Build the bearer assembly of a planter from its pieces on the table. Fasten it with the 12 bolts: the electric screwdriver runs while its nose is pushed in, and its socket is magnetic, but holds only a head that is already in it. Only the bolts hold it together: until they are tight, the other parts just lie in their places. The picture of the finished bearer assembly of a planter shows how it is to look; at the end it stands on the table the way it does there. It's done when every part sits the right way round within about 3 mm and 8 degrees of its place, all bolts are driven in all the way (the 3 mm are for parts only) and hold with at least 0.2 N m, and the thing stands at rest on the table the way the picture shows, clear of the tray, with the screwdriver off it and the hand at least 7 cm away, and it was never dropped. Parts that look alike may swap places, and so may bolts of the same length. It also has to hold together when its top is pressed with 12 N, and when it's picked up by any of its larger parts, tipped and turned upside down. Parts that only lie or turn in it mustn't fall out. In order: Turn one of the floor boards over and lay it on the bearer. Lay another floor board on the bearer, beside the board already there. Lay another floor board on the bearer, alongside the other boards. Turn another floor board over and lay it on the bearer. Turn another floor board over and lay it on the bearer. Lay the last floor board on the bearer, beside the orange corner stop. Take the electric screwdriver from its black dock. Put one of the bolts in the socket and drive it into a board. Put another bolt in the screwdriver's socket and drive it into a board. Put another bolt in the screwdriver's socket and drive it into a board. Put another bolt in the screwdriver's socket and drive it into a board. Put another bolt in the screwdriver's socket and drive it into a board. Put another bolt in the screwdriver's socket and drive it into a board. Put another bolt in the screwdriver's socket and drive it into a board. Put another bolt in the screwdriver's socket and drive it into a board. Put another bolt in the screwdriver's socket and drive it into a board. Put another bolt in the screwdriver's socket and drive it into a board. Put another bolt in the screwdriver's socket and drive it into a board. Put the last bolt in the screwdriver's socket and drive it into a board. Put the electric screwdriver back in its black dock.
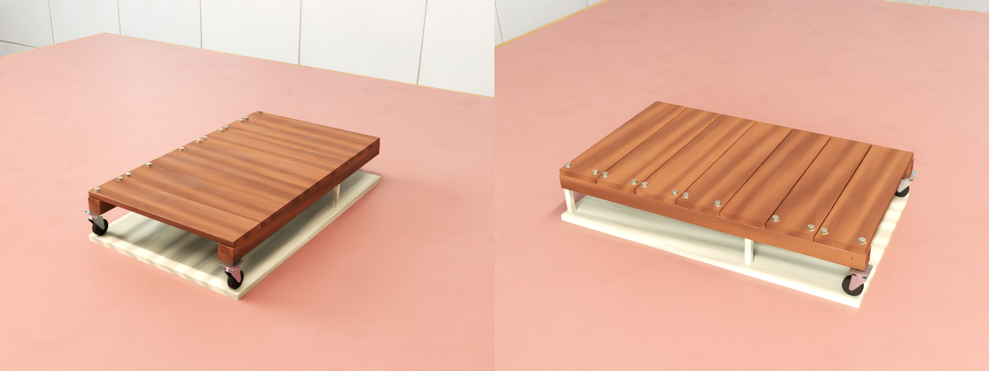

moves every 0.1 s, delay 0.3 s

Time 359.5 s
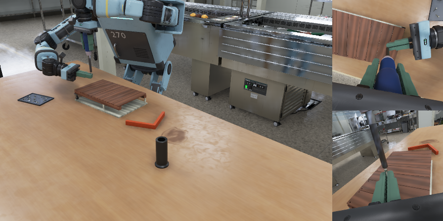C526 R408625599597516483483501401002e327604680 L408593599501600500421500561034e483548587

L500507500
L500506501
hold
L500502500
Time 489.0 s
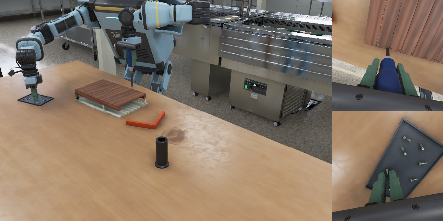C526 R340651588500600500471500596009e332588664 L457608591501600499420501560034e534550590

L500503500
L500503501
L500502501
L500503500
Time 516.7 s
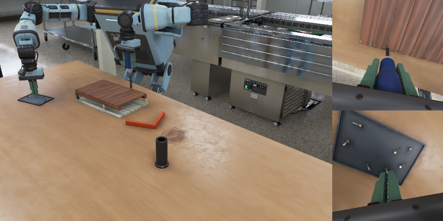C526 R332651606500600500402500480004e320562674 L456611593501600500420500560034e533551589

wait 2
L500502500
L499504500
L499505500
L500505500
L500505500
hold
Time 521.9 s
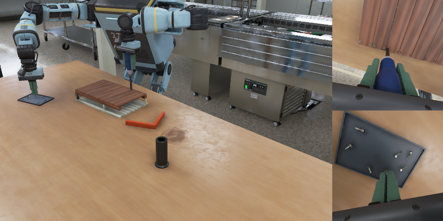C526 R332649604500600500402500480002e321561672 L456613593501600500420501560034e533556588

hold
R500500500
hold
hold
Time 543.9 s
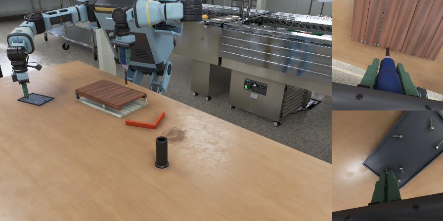C526 R323651600500600501550501413003e320575674 L450608598501600500421501561034e526547588

L500505500
L500504500
L500503500
L500502500
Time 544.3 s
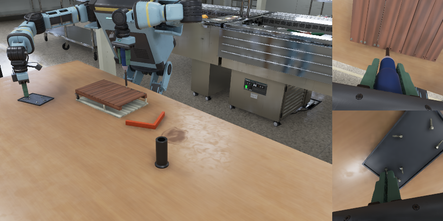C526 R323651600500600501550501413003e320575674 L449610598501600500421501561034e525548588

L500502500
L500503500
L500504500
L500504500e499498500
L500504500
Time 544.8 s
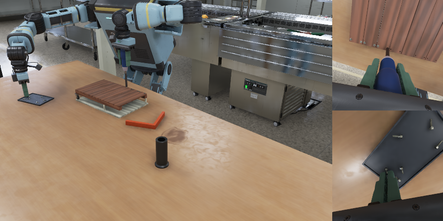C526 R323651600500600501550501413003e320575674 L450611598501600500421501561034e525549587

hold
R500500500 L500499500
L500498500
hold
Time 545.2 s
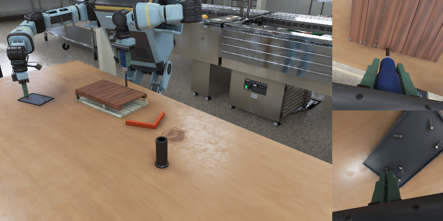C526 R323650600500600500550500413003e320574674 L450611598501600500421501561034e525548587

hold
hold
hold
hold
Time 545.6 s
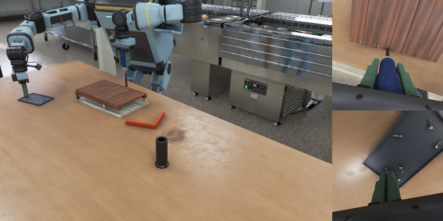C526 R323650600500600501550501413003e320574674 L450611598501600500421501561034e525548587

hold
L500504500
L500505500
L500505500
hold
L500504500
hold
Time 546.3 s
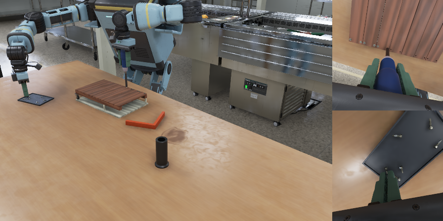C526 R323650600500600501550501413003e320574674 L450612598501600500421501561034e525548587

hold
hold
Le500514497
R500502499 L500504500
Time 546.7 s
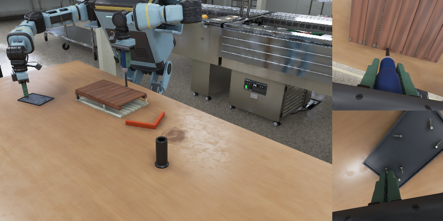C526 R323650600500600501550501413003e320574674 L450612598501600500421501561034e525549587

R500505499 L500506500
R500506500
R501503501
R504500502 L500505500
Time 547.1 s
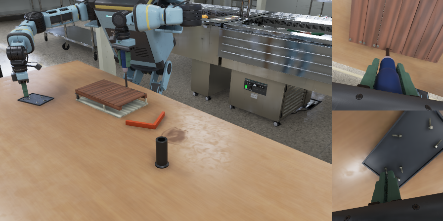C526 R323651600500600501550501413003e321574674 L450612598501600500421501561034e525552587

R505500502
R504500502 L500505500
R504500502 L500506500
R503500502
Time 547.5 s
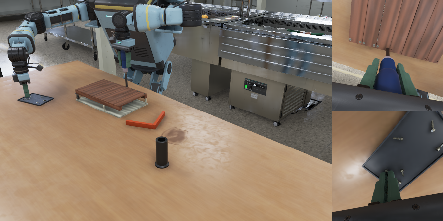C526 R324652600500600501550501413003e321574674 L449612598501600499421501561034e525552587

R502500501
R500500500500500500506
hold
R499501500
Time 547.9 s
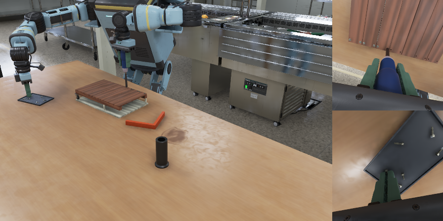C526 R325652601500600501550501413003e320574675 L449613598501600499421501561034e525552587

R500503499
R500503499
R500502499
R500502500 L500505500
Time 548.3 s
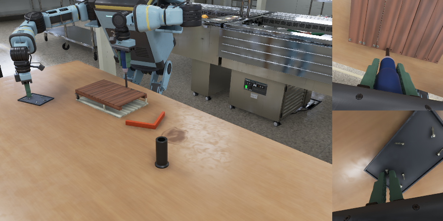C526 R325652601500600501550501413008e320574675 L449613598501600499421501561034e525552587

L500506500
R500502499
R499502499
R500501499
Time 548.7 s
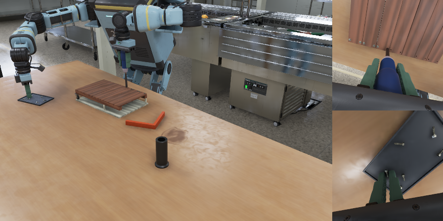C526 R325653601500600501550501413008e320575675 L449613598501600499421501561034e525552587

hold
hold
hold
hold
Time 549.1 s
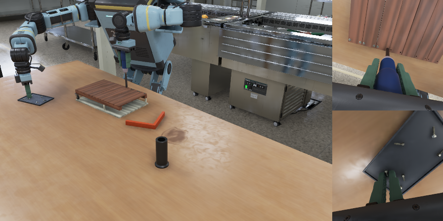C526 R325653601500600501550501413008e320575674 L450613598501600499421501561034e525552587

hold
hold
R499501500500500500497
L500505500
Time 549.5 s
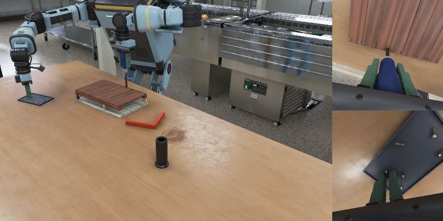C526 R325653601500600501550501413008e320575674 L450613598501600499421501561034e525552587

R500501500500500500497 L500506500
hold
hold
R499501499500500500504
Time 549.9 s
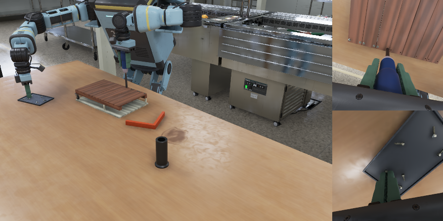C526 R325653601500600500550501413002e320575674 L450613598501600499420501561034e525552587

R499499499
R500496499
R500491500
R500485500
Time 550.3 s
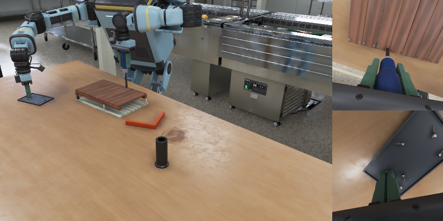C526 R325653601500600500550500413002e320575675 L450613598501600499420501561034e525552587

R500480500
R501478500
R500483500
R500491500
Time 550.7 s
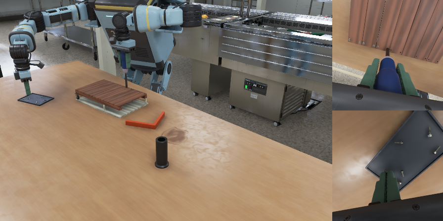C526 R325648601500600500550500413002e319573675 L450613598501600499420501561034e525552587

hold
hold
hold
hold
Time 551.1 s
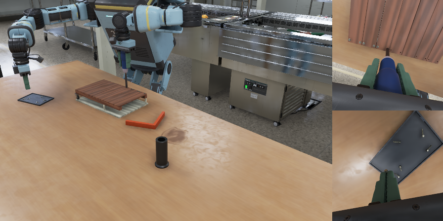C526 R325642602500600500550500413002e318570676 L450613598501600499420501561034e525552587

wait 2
R500499499 L500504500501500499500
R499494499 L499500501501500498500
R502491499500500497500 L497496501500500496500
R516493501501500490500 L492496502500500491500
R530496502501500484500 L487498501500501487500
R536498502501501481500 L484499500500501484500
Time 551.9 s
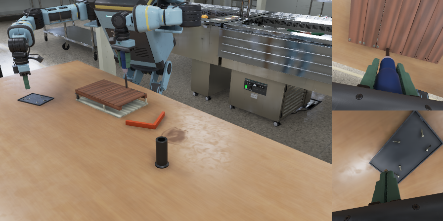C526 R325641601500600500550500413002e318569676 L449613598502600500420502560034e524552587

R538498502501501480500 L482501500500500483500
R539497502502502480500 L483504500499500483500
R540496502502502480500 L485505500499500484500
R538496502502503481500 L488503499499500488500e464496506
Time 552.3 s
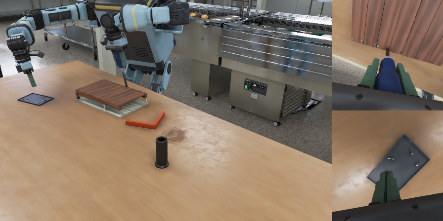C526 R336638602520598501548491413002e318571677 L444612598520598500423516561034e509550584

R537495501503504481500 L491500499499500492500e474491506
R536494500503505481500 L494498499e486490505
R535497502504505481500 L498497500
R534491501504506481500 L499487500500500504500
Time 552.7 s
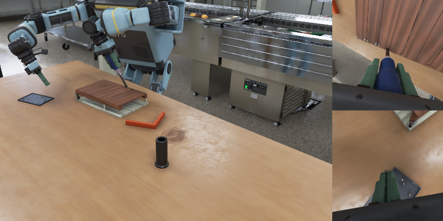C526 R353637603548588503541481411002e319576677 L438614598543590500428535561034e489549586

R534491502504506481500 L498481501500500506500e511487501
R534491501505507481500e501515503 L493473501500500506500
R532491500506508481500 L486467502501500507500
R532488497506509481500 L476465502500500511500
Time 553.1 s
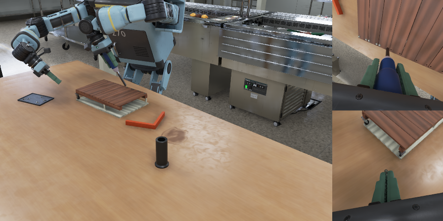C526 R368634603571570502527476407002e321583677 L436612598544590499429536560034e487545587

R532489497507509482500 L470468502500500515500
R532488497508509482500 L465470502500500518500
R531490497509510483500 L463471502501500518500
R530493496510510484500 L464473503501500516500
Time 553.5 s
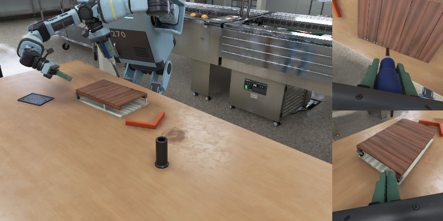C526 R383630602588547498509478403002e322590679 L430599599532595499425526560034e489539589

R528495496509509486500 L469478503500500512500
R526497496507507490500e506512500 L479490502500500507500
R522499496504505494500 L489501501
R516501497 L496506499
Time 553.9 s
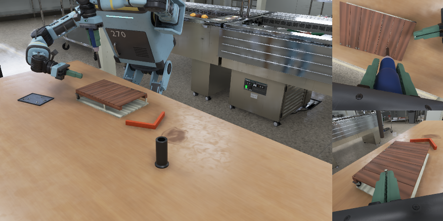C526 R397626601596525489491492401002e324598680 L415586600507600500421506561034e487535590

R511501499 L499507499
R505501500500500500500 L500506500
L501504500
L501503499
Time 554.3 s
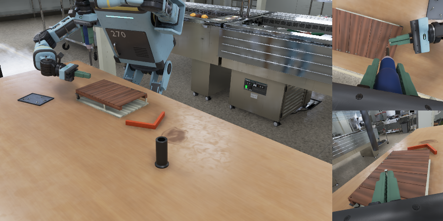C526 R407625599597515483483500402002e327602680 L408585600501600500420501561034e484535591

hold
L500500500
hold
hold
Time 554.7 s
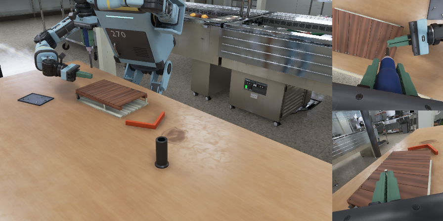C526 R408625599597515483483500402002e327602679 L409587600501600500421501561034e485537590

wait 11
L500500500
L499504498e500499500
L497510496
L497513497
L499515499
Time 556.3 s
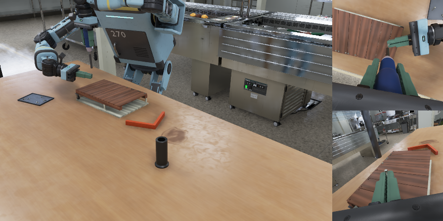C526 R408625599597515483483500402002e327602679 L408588600501600500421501561034e485537590

L500510500
L499505500
L499504500
L500506501
